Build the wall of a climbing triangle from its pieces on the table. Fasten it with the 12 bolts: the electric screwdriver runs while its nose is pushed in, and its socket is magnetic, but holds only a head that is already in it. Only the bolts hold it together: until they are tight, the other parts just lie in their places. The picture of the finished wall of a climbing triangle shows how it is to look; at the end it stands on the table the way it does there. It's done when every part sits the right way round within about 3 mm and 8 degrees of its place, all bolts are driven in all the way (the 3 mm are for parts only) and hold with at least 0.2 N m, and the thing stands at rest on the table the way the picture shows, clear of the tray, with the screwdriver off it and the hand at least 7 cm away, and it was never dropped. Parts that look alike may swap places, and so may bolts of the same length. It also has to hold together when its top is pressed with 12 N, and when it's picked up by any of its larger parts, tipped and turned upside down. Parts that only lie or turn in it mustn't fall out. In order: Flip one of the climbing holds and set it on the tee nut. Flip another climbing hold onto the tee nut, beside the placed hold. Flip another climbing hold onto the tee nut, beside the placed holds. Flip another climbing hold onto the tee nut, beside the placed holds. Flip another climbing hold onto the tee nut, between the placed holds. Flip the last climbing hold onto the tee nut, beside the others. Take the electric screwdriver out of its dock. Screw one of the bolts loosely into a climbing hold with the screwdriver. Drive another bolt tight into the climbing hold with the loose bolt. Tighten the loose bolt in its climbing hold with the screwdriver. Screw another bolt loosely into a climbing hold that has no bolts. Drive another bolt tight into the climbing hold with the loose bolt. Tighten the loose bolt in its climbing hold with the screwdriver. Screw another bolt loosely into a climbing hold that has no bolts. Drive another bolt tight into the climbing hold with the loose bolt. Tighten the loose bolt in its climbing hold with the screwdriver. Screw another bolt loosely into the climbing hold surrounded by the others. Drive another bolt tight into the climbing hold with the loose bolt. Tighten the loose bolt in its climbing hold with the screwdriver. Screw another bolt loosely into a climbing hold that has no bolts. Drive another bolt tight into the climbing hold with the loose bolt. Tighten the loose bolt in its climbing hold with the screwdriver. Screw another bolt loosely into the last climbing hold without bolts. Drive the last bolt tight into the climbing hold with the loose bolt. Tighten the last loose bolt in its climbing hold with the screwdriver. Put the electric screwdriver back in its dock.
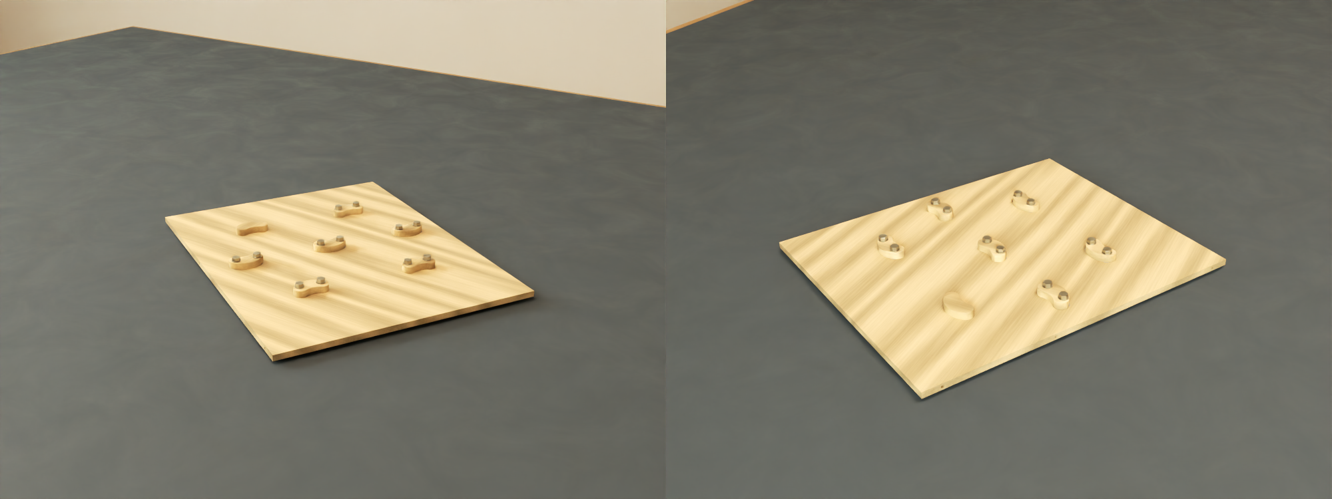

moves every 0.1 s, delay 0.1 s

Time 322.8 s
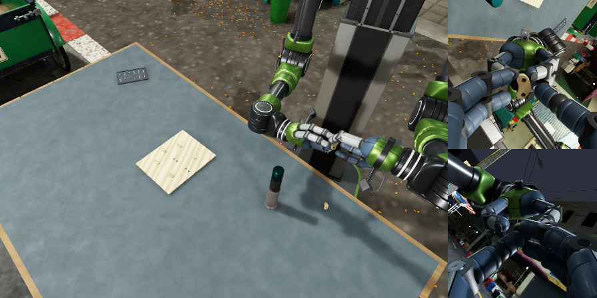C551 R562643371542441431428432514000t500493644i512506646m488506646e563669490 L565640366457557570430430514023t500521646i512481647m488481647e640648397

R498501502501500500500 L503496497i500498500m500498500
R496504503502500499500 L506491492
R490510502505502498500 L512492490499499499500
R485516499509504496500 L517496492499496499500
R478520494514506495500 L525503494498493498500
R473522489518507493500 L532508496497490498500
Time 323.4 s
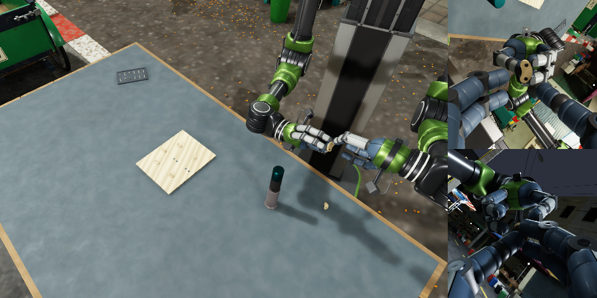C551 R560646371540444428427433512000t500493644i512506646m488506646e564669491 L568638363457558569429431513026t500522646i512479647m488479647e640648395

R469524485520509492500 L535509497497489497500
R468526483522510491500 L532509498497490497500
R466527484522511490500 L523507499498493498500
R464529485522512489500 L514504500
R463530488522512489500
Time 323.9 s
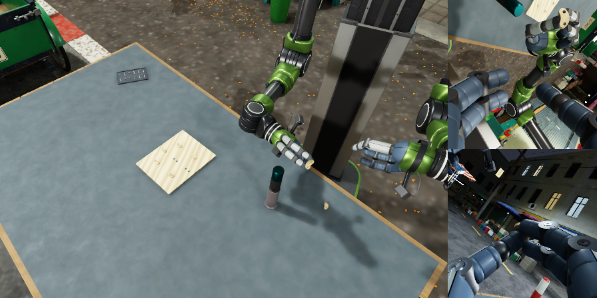C551 R548656365526461412421439504000t500493644i512506646m488506646e563669490 L579641361450562561426433506026t500522646i512479647m488479647e648653400

R462530491521513489500
R461529493521513489500
R461529495520514488500
R460529497520514488500
R460530500519515487500
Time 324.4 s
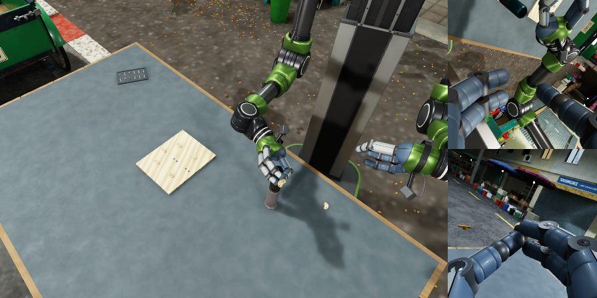C551 R533668361506485401413451502000t500493644i512506646m488506646e561668489 L581642361449562560425434506026t500522646i512479647m488479647e649654401

R460530503519515487500
R461530505519516487500
R462530507518516487500
R462530509518517487500
R462530511517517487500
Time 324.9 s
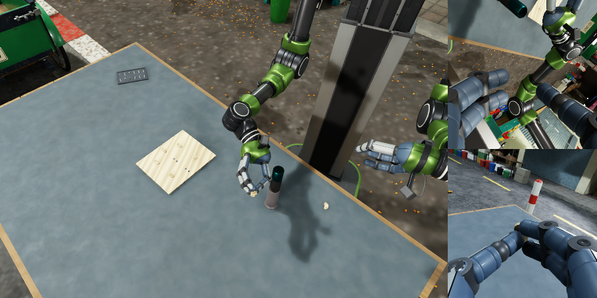C551 R517680362486511402407466509000t500493644i512506646m488506646e559668487 L581642361449562560425434506026t500522646i512479647m488479647e649654401

R463530513517518486500
R463530516516519486500
R463529518516519486500
R464528520515520485500
R464527522515520485500
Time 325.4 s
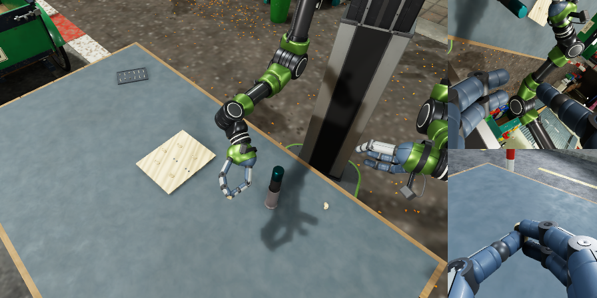C551 R502693367468536412406480526000t500493644i512506646m488506646e558668486 L581642361449562560425434506026t500522646i512479647m488479647e649654401

R465527523514521485500
R466527525514522485500
R467527526513523485500
R468525528512523484500
R469524530512524484500
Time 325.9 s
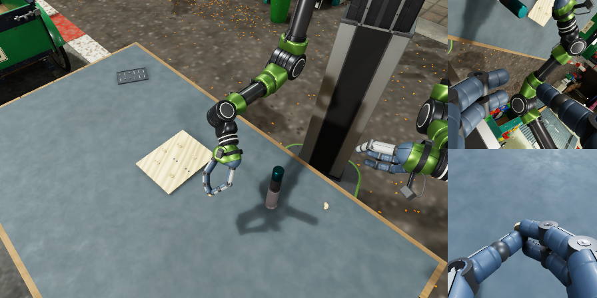C551 R488704376456559432413492549000t500493644i512506646m488506646e555668485 L581642361449562560425434506026t500522646i512479647m488479647e649654401

R470523532512525484500
R471522533511527484500
R471521535510528484500
R473520536509529483500
R474519537509530483500
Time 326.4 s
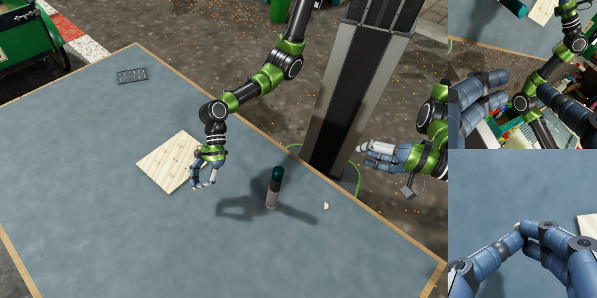C551 R476714388453577458433500574000t500493644i512506646m488506646e553667485 L581642361449562560425434506026t500522646i512479647m488479647e649654401

R476517539508531482500
R477517540507533482500
R478516541506535482500
R479515541505537482500
R480514542504539482500
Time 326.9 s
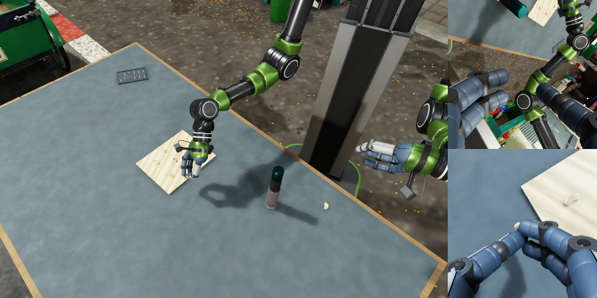C551 R466722404462591484470504595000t500493644i512506646m488506646e549666484 L581642361449562560425434506026t500522646i512479647m488479647e649654401

R480513542502541482500
R481511541501543483500
R481509540499545483500
R481507537498544484500t500506497
R481506534496543486500
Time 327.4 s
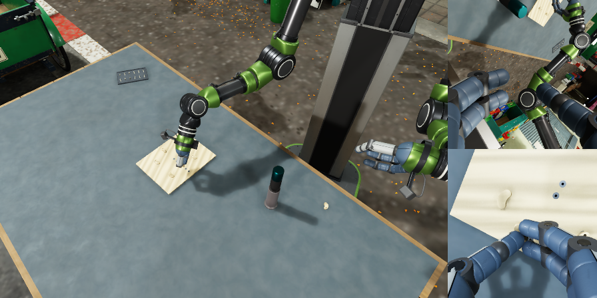C551 R458728420482598502525502597000t500493644i512506646m488506646e545665484 L581642361449562560425434506026t500522646i512479647m488479647e649654401

R484505528496537489500
R487502521496530492500
R492501513497520495500
R495500507499512497500 L501499501
hold
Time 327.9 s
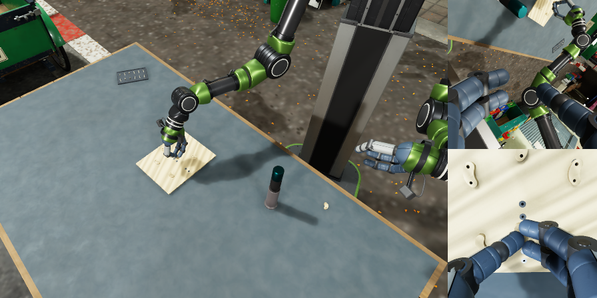C551 R453730431499600501566500575000t500493644i512506646m488506646e541664484 L581642361449562560425434506026t500522646i512479647m488479647e649654401

R500499502500502500500
hold
hold
hold
hold
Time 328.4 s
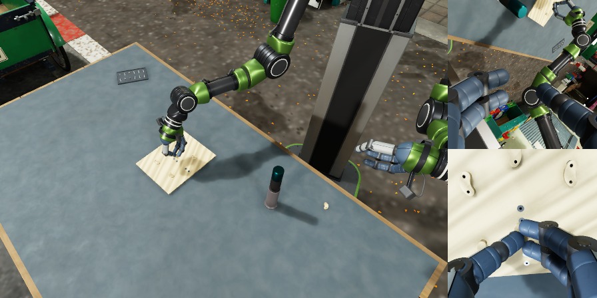C551 R452730432500600501570499572000t500493644i512506646m488506646e541664484 L581642361450562560425434506026t500522646i512479647m488479647e649654401

hold
R501499500
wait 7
R500502502
R499507504
R498513506
R497517507
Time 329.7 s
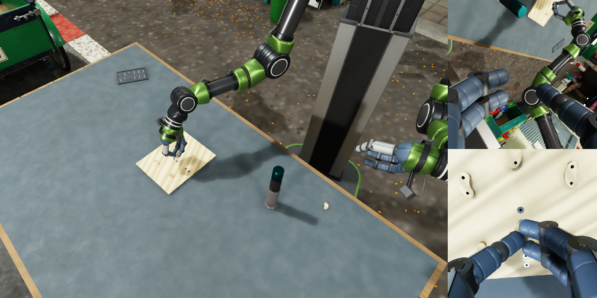C551 R452731432500600501570499572000t500493644i512506646m488506646e541664484 L581642361449562560425434506026t500522646i512479647m488479647e649654401

R497518506
R498515505
R499511503
R500506501
R500503500
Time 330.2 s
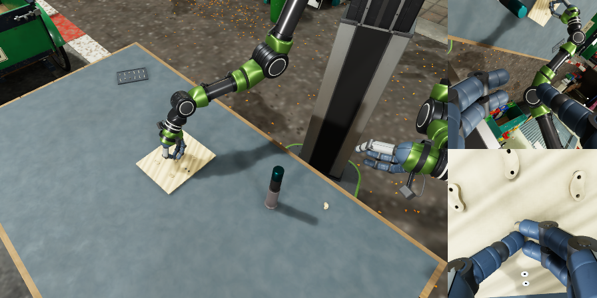C551 R451737434500600501570499572000t500493644i512506646m488506646e540664484 L580642361450562560425434506026t500522646i512479647m488479647e649654401

R501501500
Rt500504498i500496498m500498498
R501500501t500497500i500503499m500504500
Rt500490501i500510500m500510500
Rt500488501i500512500m500511501
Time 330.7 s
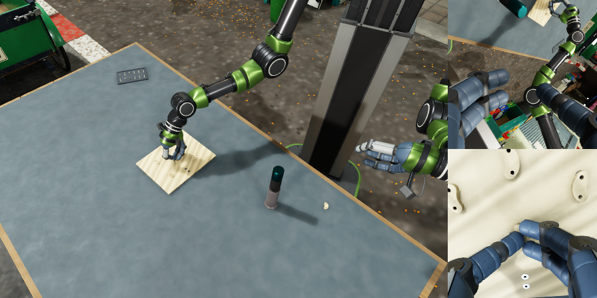C551 R451738434500600501570499572000t500492644i512506646m488508645e539664484 L581642361449562560425434506026t500522646i512479647m488479647e649654401

Rt500491501i500510501
hold
hold
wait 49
R501496501 L505501500499499500500
R501491501 L512503499499496499500
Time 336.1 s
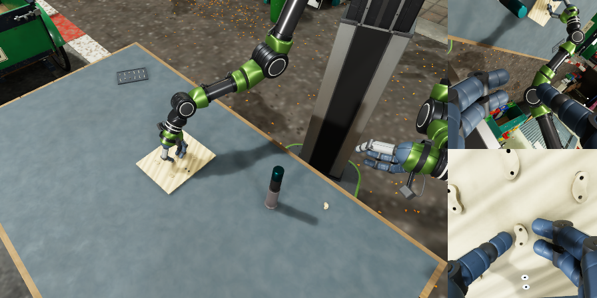C551 R451738434500600501570499572019t500482645i512518646m488518646e539664484 L581642361449562560425434506026t500522646i512479647m488479647e649654401

R502483503499498501500 L525507498498493498500
R503473507497497502500 L539511496496488497500
R505462513494494504500t500499500i500501500m500501500 L551515495495484496500
R507453521490491505500 L561518494494481495500
R509445527487488507500t500498500 L566520493494480495500
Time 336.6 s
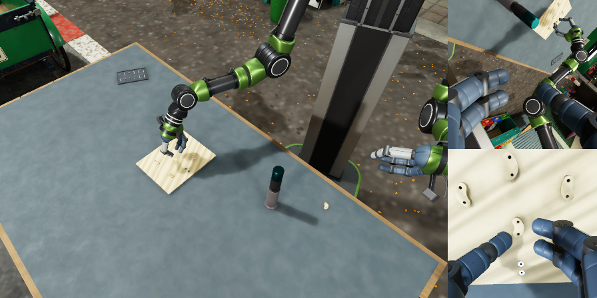C551 R451730436497600497567504574020t500481645i512518646m488518646e542665486 L592646359444566550423436498026t500522646i512479647m488479647e655657405

R510441531485486508500i500501500 L568520493494479494500
R511440533484485510500i500501500m500501500 L568520493494479494500
R511440534483484510500i500501500 L568521493493479494500
R510441534483484510500t500499500i500501500m500502500 L568521493493479494500
R510441534483484510500i500501500 L567521493493479494500
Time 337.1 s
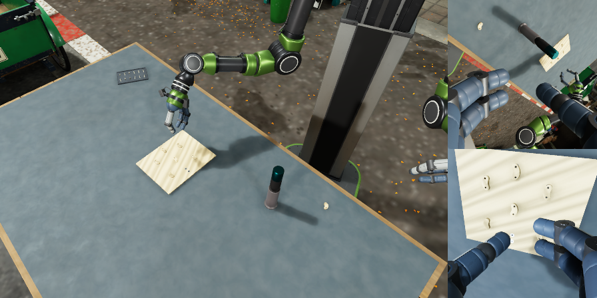C551 R455708447488596476551526582022t500480645i512519647m488519647e554668495 L618654354438574527422441481026t500522646i512479647m488479647e666664417

R510442533483484510500t500499500i500502500 L567520493494478493500
R510444532484484510500i500501500 L567521493494478493500
R508450529486486509500 L568521493494478493500
R507459524489489507500 L568521494493479494500
R505471517492492504500 L568520494493479494500
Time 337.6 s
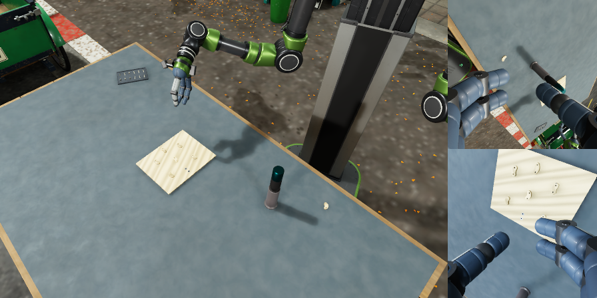C551 R459686458482587454529549582025t500479645i512520647m488520647e557669498 L644662350440580503425445463026t500522646i512479647m488479647e671667429

R503483510495495502500 L568521493493478494500
L568522493493478493500
L569523492494478493500
L569523492494478493500
L568523492493478494500
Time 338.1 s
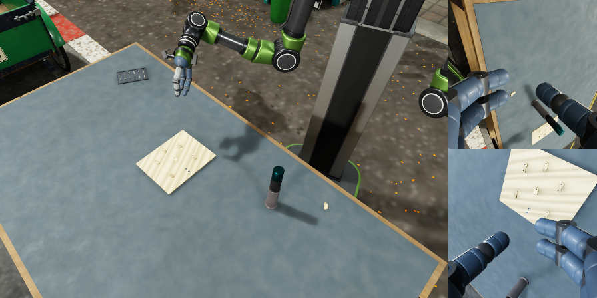C551 R459680461483584448523554581025t500479645i512520647m488520647e556668499 L671671346449583479434446448026t500522646i512479647m488479647e673668436

L566522493493479494500
L563520494494479494500
L557517495495481494500
L547515496496485495500
L534511498496489496500
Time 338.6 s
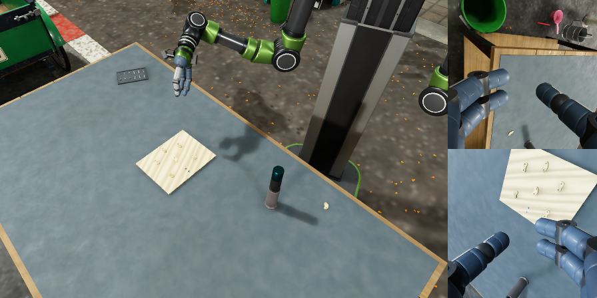C551 R459680461483584448523554581025t500479645i512520647m488520647e555668499 L695679342463584460446446436026t500522646i512479647m488479647e674668440

L520506499
hold
hold
hold
L501500501
hold
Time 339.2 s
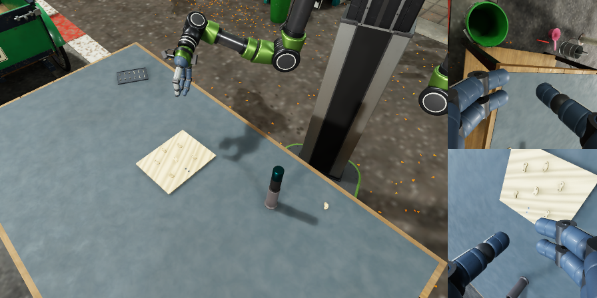C551 R459680461483584448523554581025t500479645i512520647m488520647e555668499 L702681341469584455449445433026t500522646i512479647m488479647e674668441

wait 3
B500499500
B498493500
B494483500
L499498502500500500500 B490472500
B486461500
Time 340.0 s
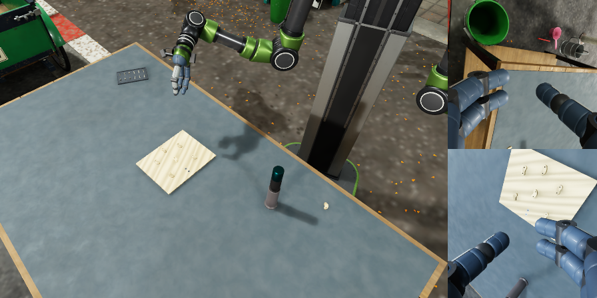C551 R457680464483584449523554581025t500479645i512520647m488520647e553668501 L700682344468584455449445433026t500522646i512479647m488479647e672668443

B483451499
B480444499
B479440500
B478438500
L501500500 B478438500
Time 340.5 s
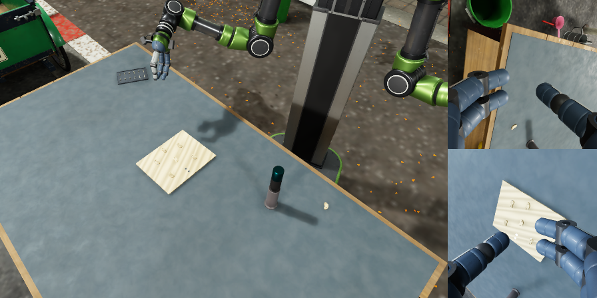C551 R435681486483584448523554581025t500479645i512520647m488520647e534668521 L678681366468584455449445433026t500522646i512479647m488479647e652668463

R501499500 B478440499
B480444499
B482450500
B486458500
B489468500
